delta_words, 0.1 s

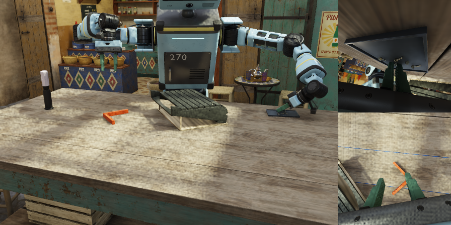R -272 243 1363, 0 97 -26, -100 0 1, 44. L 557 479 1467, -57 64 52, -68 0 -73, 6. Base. Camera 498, 0 32 95, 100 1 0

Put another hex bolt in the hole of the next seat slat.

R right 0 L left 1 up 8 close 6
